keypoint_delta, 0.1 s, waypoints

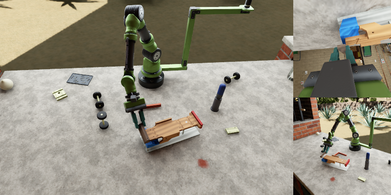R -25 808 609, 26 71 -66, 93 0 37, 24. Camera 1685, 0 71 70, 100 -1 0

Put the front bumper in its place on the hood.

R500503500522501509477501491
